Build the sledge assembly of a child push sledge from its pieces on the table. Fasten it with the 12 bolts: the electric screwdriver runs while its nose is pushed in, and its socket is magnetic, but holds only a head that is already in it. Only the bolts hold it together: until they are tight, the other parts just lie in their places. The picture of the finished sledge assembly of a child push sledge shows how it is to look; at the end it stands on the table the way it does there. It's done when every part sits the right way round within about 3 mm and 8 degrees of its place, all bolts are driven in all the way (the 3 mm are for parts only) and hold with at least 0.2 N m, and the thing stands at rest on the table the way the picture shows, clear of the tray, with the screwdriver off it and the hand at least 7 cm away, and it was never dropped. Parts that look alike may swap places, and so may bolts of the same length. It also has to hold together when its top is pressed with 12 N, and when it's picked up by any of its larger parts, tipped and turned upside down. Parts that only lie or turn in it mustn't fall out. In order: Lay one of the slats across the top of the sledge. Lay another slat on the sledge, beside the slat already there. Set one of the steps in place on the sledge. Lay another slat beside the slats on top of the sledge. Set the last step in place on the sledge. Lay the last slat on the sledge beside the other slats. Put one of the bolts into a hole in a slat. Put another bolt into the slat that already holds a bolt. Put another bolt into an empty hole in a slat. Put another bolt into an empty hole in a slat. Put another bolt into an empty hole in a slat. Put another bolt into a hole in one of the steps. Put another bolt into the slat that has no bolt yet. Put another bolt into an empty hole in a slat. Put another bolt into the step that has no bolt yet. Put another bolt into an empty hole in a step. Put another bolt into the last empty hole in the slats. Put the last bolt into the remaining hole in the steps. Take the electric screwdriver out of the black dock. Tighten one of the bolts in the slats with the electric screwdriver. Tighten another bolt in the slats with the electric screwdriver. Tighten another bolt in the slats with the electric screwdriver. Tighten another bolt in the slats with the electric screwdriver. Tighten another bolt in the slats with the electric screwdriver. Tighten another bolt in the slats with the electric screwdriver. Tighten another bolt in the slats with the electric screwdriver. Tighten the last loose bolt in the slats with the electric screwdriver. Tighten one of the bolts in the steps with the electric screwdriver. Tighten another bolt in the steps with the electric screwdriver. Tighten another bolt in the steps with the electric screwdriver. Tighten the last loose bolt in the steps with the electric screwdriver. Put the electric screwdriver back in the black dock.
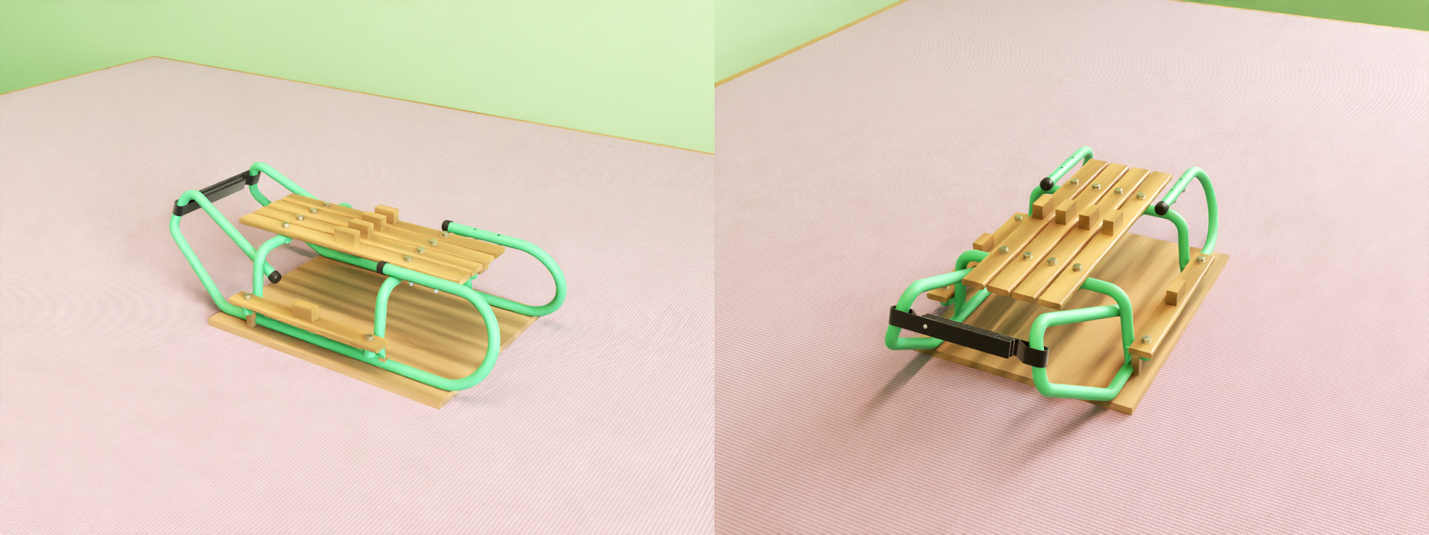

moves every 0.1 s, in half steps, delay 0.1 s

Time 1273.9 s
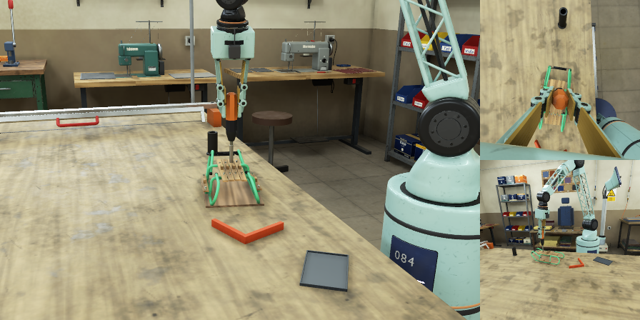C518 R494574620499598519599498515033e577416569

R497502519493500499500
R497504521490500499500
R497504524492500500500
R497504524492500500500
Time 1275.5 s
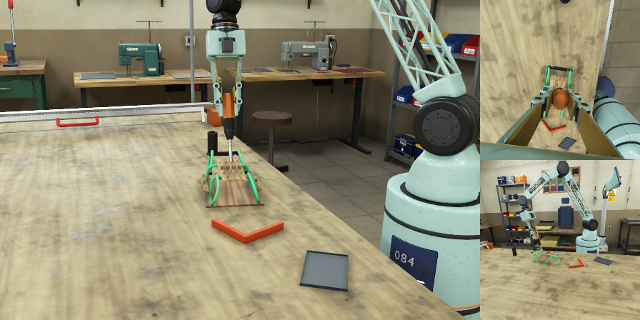C518 R492579638505597475599499516033e562431601

R499504507496500499500
R500498500
R501494499501500501500
R503490497
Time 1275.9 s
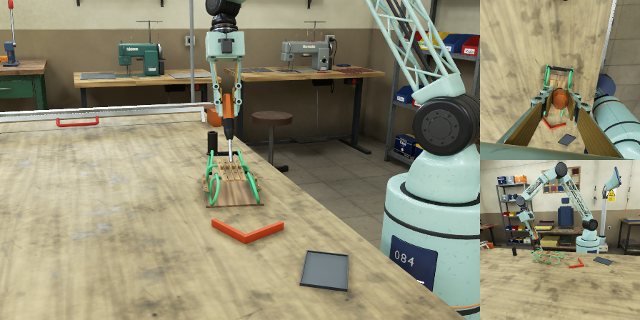C518 R492579639505596473599499516033e561432602

R503484500
R504474501503500500500
R510472504507500501500
R514480502510500501500
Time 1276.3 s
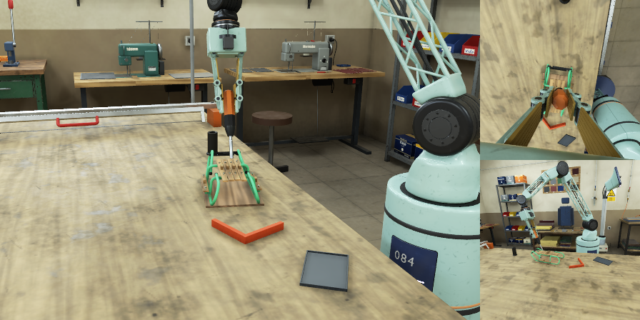C518 R493574639505597476599499516033e564429599

R514490502508500500500
R510492501506500500500
hold
R501498501
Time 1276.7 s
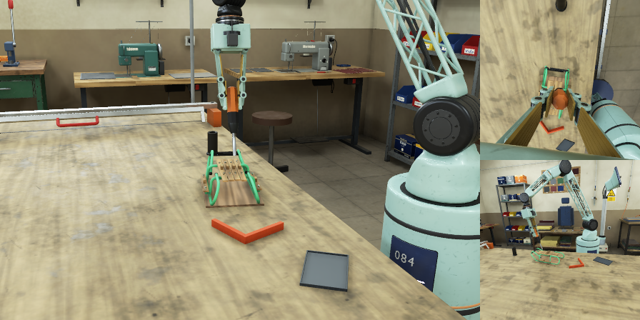C518 R495573639504598481599499516033e567426596

hold
hold
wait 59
R501498499
R505502491
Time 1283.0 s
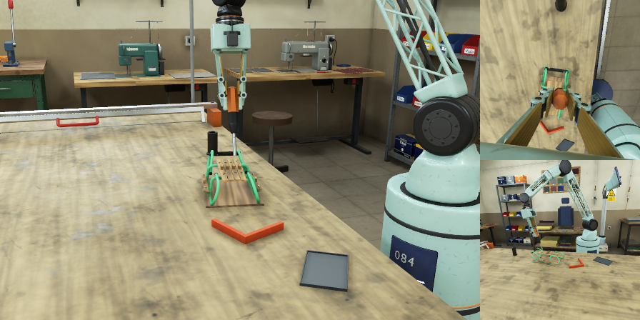C518 R495573639504598481599499516033e567426596

R508506485
R505506488
R504504493
R503504497
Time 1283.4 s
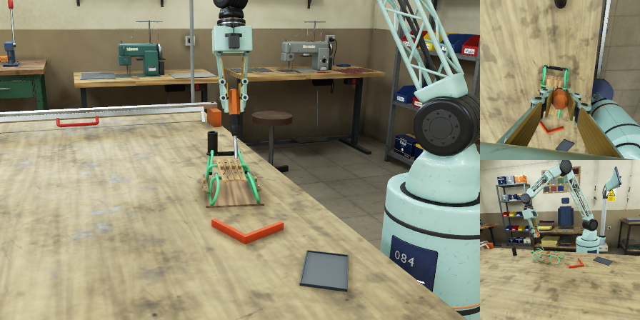C518 R496575637504598481599499516033e568426595

R501502499
hold
R500498497
R500498497
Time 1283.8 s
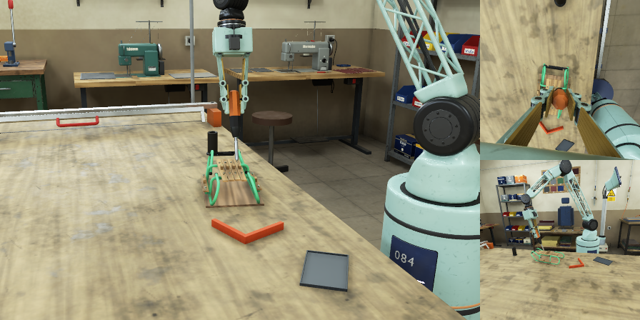C518 R497576636504598481599499516033e567426595

R501498496
hold
R503498494500500500500
R504496490503500500500
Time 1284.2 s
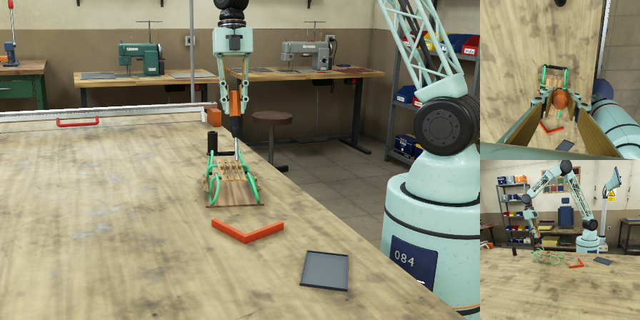C518 R497576636504598482599499516033e568425594

R503494484507500501500
R503492479510500501500
R504492474513500501500
R504492474513500501500
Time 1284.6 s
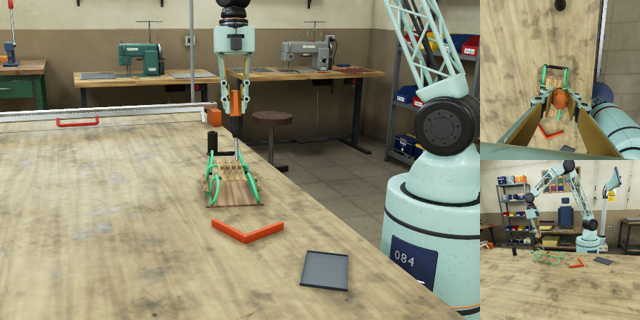C518 R497575632502600491599499515033e572421586

R504494474513500501500
R504496474513498501500
R504494474514500499500
R504494474513500501500
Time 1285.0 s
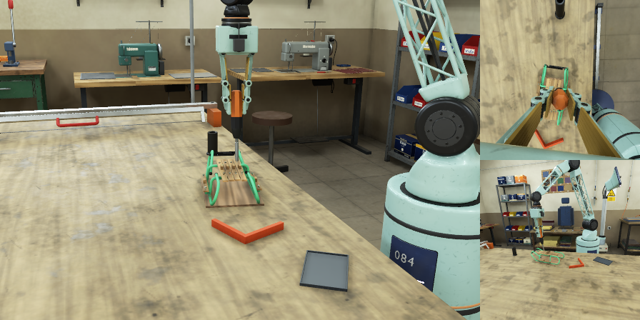C518 R499574626500600505599499515033e577417577

R503496476511500499500
R503496476511500499500
R503496479511500499500
R502498486508500500500
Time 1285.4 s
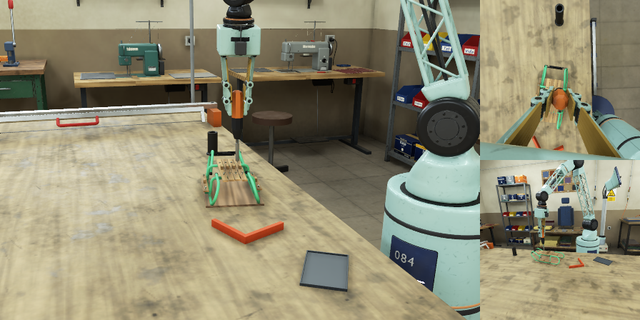C518 R499573621499599517599498515033e580414570

R501498493
R499498499501500499500
R499498501
hold
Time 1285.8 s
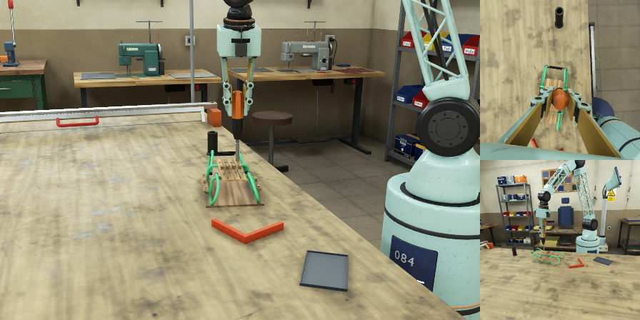C518 R499573620499598519599498515033e581414569

R500500503
hold
R500500500
hold
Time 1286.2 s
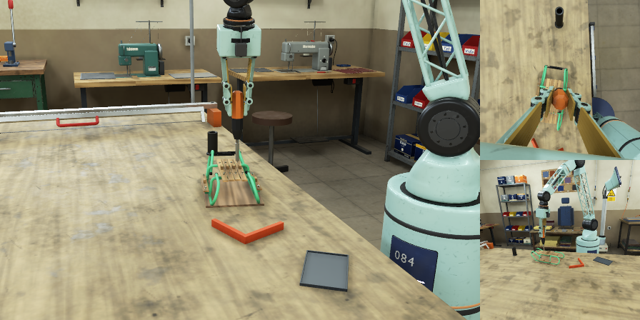C518 R499573620499598518599498515033e581414569

hold
hold
hold
hold
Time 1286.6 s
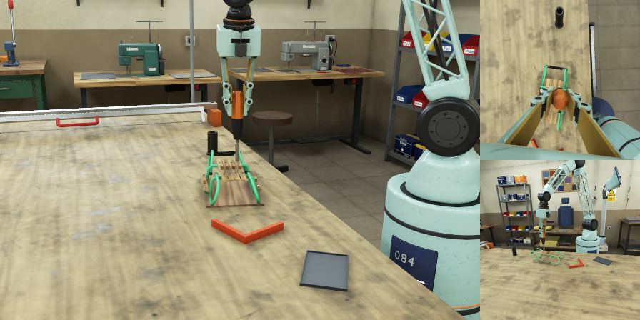C518 R499573620499598518599498515033e581414569

hold
hold
hold
hold
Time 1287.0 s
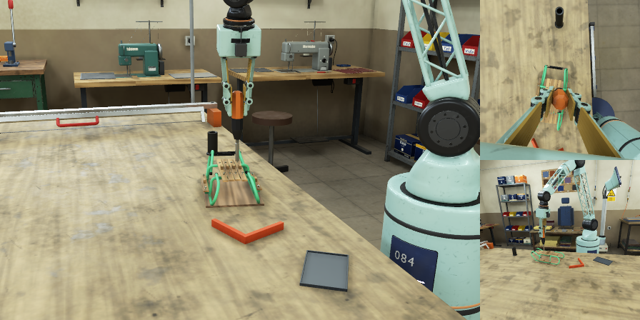C518 R499573620499598518599498515033e581414569

hold
hold
hold
hold
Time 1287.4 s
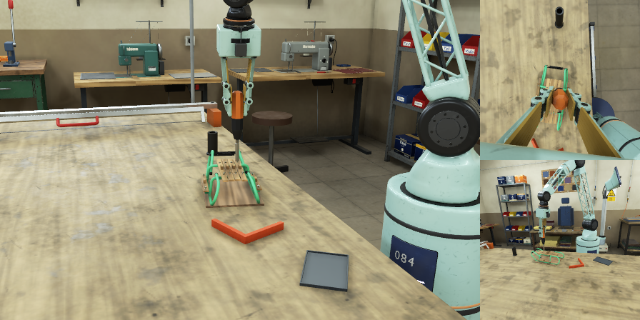C518 R499573620499598518599498515033e581414569

hold
hold
hold
hold
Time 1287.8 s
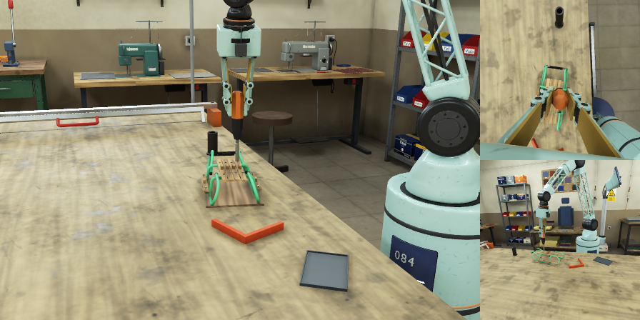C518 R499573620499598518599498515033e581414569

hold
hold
hold
hold
